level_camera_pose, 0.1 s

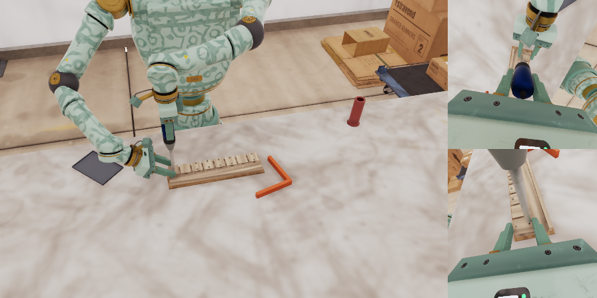R -172 919 876, 79 58 17, 21 0 -98, 40. L -161 747 865, -2 100 -1, -23 0 97, 37. Base. Camera 1711, 0 69 73, 100 0 0
R457730469579558517521500402040 L460687466498600499477500597037 B500500500

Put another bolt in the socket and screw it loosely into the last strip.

R457730469579558517521500402030 L460687466498600500477500597027
